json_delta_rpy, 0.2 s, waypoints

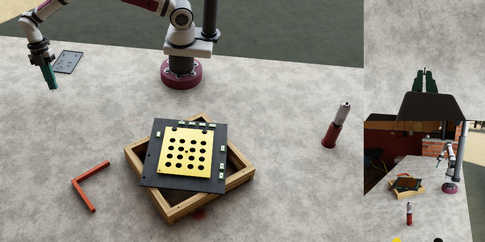R 194 -463 57, 28 21 -94, 12 -97 -19, 6. Camera 1135 170 966, -67 -10 -73, -15 99 0

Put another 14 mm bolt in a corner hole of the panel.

{"arm": {"position": {"x": 48.4, "y": 16.9, "z": 4.7}, "rotation": {"roll": 6.3, "pitch": -0.5, "yaw": -10.0}, "grip": 0.00}}
